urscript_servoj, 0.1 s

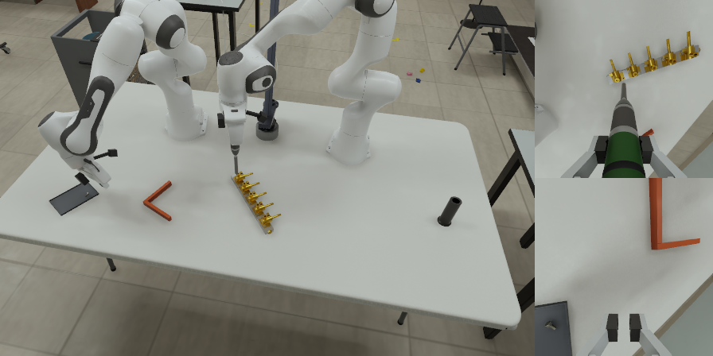R joints 33 28 -54 135 60 56 -38, 504 -490 94, 4 41 -91, 48 79 38, 12. L joints 2 -6 54 134 6 48 -20, 340 -52 259, 0 -1 -100, 95 32 0, 31. Camera 1295 226 1075, -69 -12 -72, -19 98 2
servoj([0.5688, 0.4816, -0.9479, 2.3509, 1.0532, 0.9734, -0.6643]) # right
rq_move(218) # right
servoj([0.0291, -0.1011, 0.9380, 2.3467, 0.1087, 0.8443, -0.3435]) # left
rq_move(155) # left

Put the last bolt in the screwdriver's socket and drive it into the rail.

servoj([0.5412, 0.5553, -0.9426, 2.3312, 1.0318, 0.8177, -0.8725]) # right
servoj([0.0243, -0.0475, 0.9500, 2.3759, 0.0551, 0.7845, -0.3031]) # left
rq_move(254) # left
